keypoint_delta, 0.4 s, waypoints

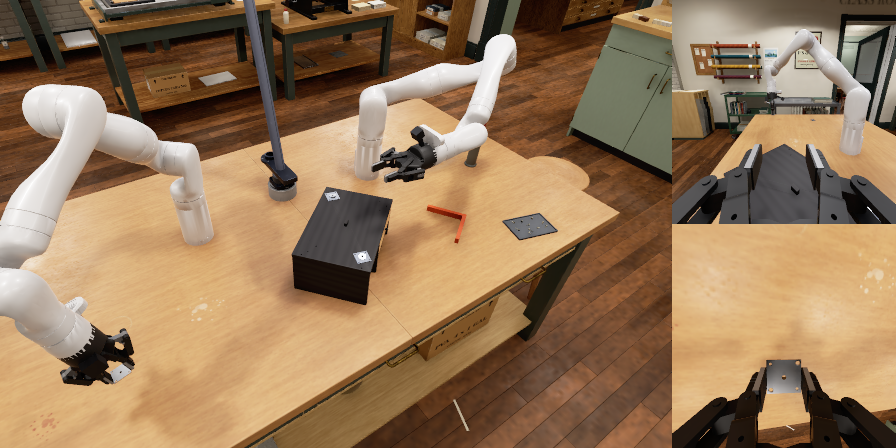R -433 808 454, 17 97 15, 76 -23 61, 36. L 143 634 927, -84 3 -54, -54 0 84, 48. Camera 932, 1 66 75, 100 -2 0

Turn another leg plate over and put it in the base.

R564479558577472567519477519 L430514470500495499501495499
